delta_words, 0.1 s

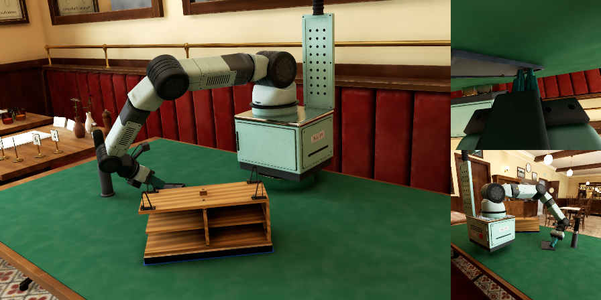R -270 551 1441, 55 64 54, -70 0 71, 6. Camera 573, -2 30 95, 100 8 0

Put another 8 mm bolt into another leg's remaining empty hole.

R right 1 up 5 near 1 tipnear 1 close 2
